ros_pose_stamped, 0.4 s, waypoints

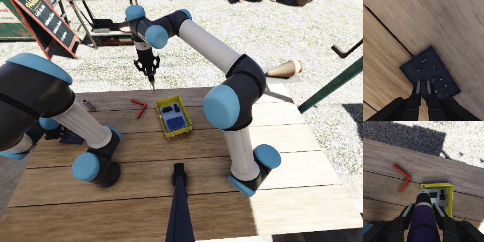R 544 137 316, 0 0 -100, 23 -97 0, 45. L 300 711 60, 0 0 -100, 74 -67 0, 9. Camera -94 -4 847, 50 -3 -87, -6 -100 0
right_pose: {position: {x: 0.5439, y: 0.1368, z: 0.3160}, orientation: {x: 0.993, y: 0.115, z: -0.001, w: 0.001}}
right_gripper: {position: 0.0447}
left_pose: {position: {x: 0.3004, y: 0.7109, z: 0.0599}, orientation: {x: 0.914, y: 0.407, z: 0.002, w: 0.002}}
left_gripper: {position: 0.0090}

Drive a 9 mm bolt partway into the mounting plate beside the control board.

right_pose: {position: {x: 0.5437, y: 0.1368, z: 0.3173}, orientation: {x: 0.994, y: 0.108, z: -0.001, w: -0.002}}
right_gripper: {position: 0.0347}
left_pose: {position: {x: 0.2980, y: 0.7114, z: 0.0482}, orientation: {x: 0.912, y: 0.411, z: 0.002, w: 0.001}}
left_gripper: {position: 0.0095}
